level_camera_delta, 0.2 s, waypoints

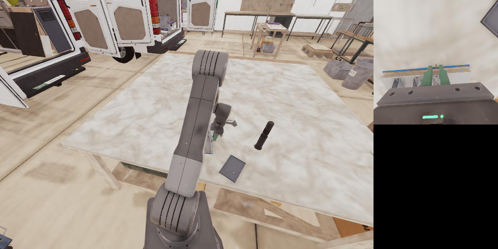R 181 698 621, -10 100 1, -5 0 -100, 16. Base. Camera 736, 0 68 73, 100 0 0

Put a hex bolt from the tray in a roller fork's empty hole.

R500503499500500500497 B500500500
